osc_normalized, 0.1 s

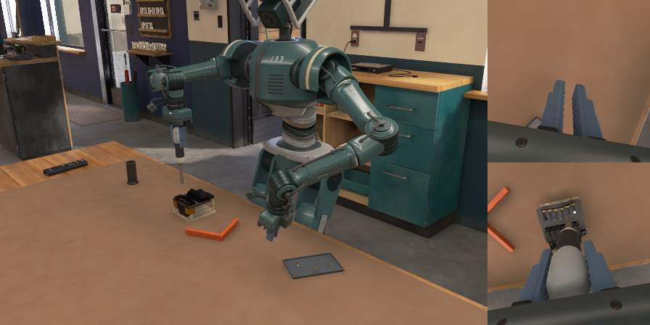R 410 -113 259, 0 0 -100, 2 -100 0, 34. L 371 306 63, -17 -39 -91, -95 -17 25, 11. Base. Camera 1211 1233 722, -59 -74 -33, -77 63 -3

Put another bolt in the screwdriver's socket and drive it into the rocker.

[-0.001, -0.001, -0.032, 0.000, 0.000, 0.000, 0.99, -0.008, 0.098, -0.018, 0.100, -0.019, 0.058, 0.80, 0.000, 0.000, 0.000]
